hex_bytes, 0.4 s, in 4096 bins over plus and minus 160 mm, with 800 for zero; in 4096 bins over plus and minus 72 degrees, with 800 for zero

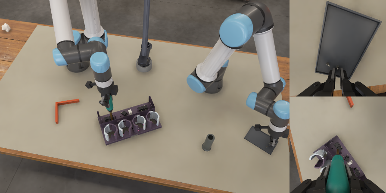R -171 1048 735, 2 100 1, 27 -1 96, 36. L 656 1221 601, 20 98 -8, 38 0 92, 10. Camera 2011, 0 81 59, 100 0 0

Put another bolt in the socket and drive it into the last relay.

800800800800800800B11800800800800800800E15
